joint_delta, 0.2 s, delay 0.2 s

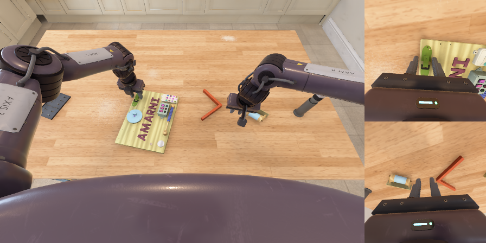R joints 80 52 -102 106 -66 -24 -27, 483 -229 112, 25 -5 -97, 21 98 0, 23. L joints 81 18 -125 46 -51 14 -64, 626 232 27, 9 0 -100, -21 -98 -2, 36. Torso joints 774. Base. Head 0 62. Camera 121 0 706, 47 0 -89, 0 -100 0

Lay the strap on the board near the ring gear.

R500500500501500500500500 L508507503516496495503501 B500500500 E500499
